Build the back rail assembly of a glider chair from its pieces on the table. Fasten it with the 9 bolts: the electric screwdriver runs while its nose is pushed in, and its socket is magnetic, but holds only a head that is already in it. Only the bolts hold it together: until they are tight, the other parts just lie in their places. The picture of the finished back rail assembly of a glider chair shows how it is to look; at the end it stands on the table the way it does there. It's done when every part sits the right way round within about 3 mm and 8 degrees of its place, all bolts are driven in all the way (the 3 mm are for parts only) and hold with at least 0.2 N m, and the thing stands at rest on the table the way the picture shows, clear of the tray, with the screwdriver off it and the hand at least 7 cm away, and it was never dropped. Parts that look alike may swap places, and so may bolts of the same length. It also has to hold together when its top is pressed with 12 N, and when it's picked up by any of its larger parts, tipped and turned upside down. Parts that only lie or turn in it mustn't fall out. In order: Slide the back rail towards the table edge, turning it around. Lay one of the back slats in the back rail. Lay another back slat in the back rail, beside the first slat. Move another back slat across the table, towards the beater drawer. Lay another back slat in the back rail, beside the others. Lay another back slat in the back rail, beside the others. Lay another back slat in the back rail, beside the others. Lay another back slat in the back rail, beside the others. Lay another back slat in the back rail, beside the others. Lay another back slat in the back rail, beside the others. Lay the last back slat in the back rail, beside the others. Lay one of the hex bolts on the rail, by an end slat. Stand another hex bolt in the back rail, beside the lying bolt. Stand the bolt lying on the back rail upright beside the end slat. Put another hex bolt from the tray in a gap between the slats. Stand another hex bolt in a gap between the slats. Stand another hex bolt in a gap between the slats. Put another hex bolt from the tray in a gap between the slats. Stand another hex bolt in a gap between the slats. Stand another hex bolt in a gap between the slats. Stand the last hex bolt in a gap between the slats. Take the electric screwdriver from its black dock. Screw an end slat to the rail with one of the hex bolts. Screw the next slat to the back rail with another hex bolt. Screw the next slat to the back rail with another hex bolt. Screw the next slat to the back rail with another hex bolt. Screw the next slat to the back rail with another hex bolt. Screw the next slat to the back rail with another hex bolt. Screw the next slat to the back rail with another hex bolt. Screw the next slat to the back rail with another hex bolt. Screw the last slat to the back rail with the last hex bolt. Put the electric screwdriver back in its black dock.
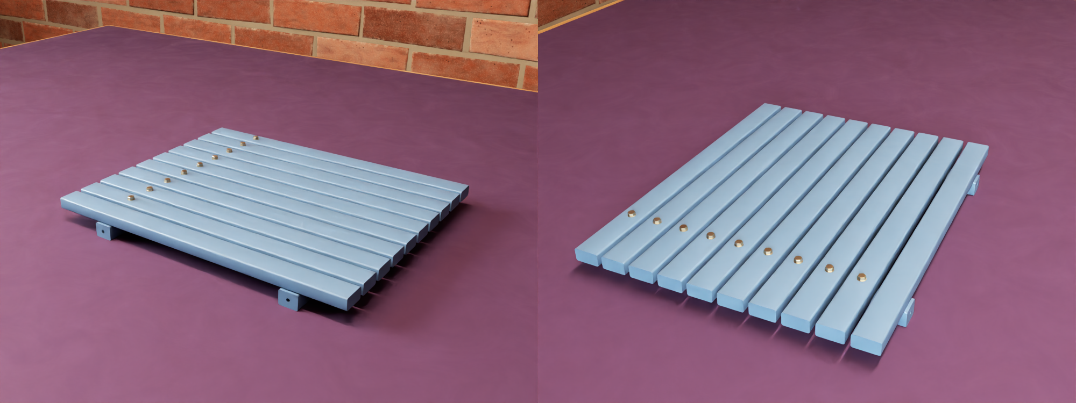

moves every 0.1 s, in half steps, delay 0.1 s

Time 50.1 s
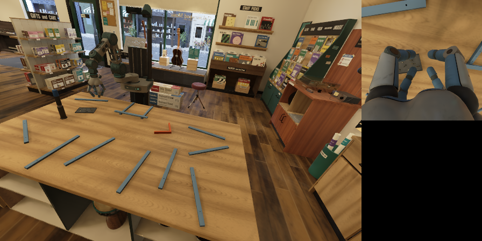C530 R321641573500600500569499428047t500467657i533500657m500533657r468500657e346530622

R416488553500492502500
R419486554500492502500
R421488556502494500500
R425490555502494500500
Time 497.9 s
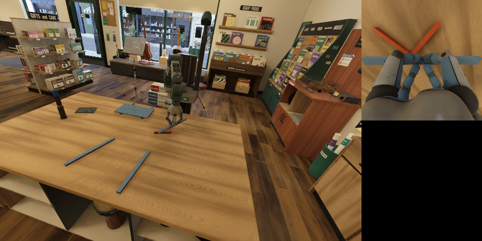C530 R496654500498600500600502503021t500481657i520500657m500520657r480500658e488549561

R416496567500524500500
R415500565500526500500
R413500564500526502500
R415500563500526502500
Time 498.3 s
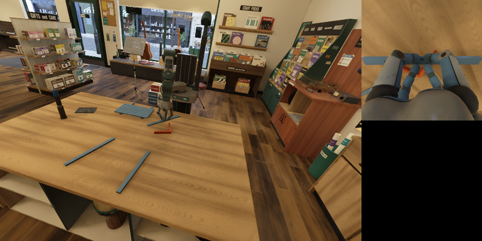C530 R478653514498600500599502484021t500481657i520500657m500520657r480500658e478543572

R420500566500526502500
R423500569500526502500
R423500571500526502500
R424500575500526500500
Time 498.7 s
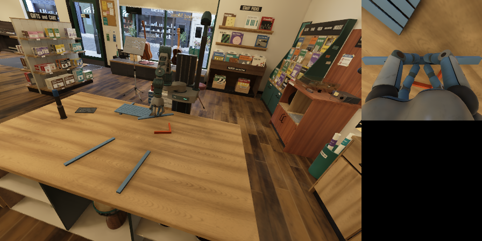C530 R461654528496600500594503465021t500481657i520500657m500520657r480500658e470539582

R427498579500526500500
R430496580500526502500i471500482e464490561
R430498582500528502500
R433498583500528502500
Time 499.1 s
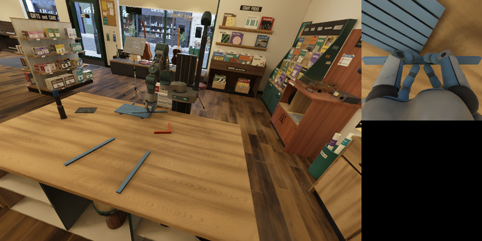C530 R445653545496600500585504448021t500481657i520500657m500520657r480500658e462537595

R436500580500528502500
R438498582500528500500
R440498588500528500500
R440498590500528502500
